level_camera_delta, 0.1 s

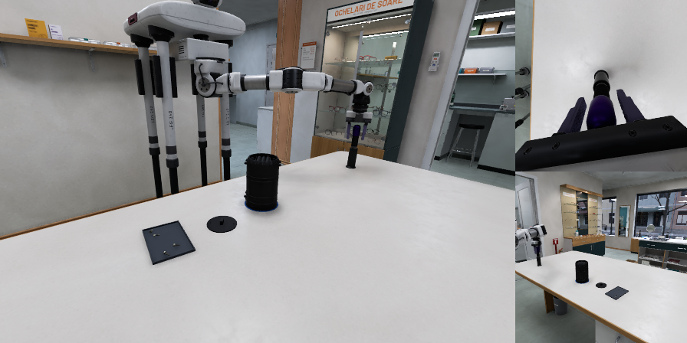R 482 221 1159, 1 100 0, 94 0 -33, 56. Base. Camera 377, 1 34 94, 100 -3 0

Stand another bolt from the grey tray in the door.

R500497500500501500500
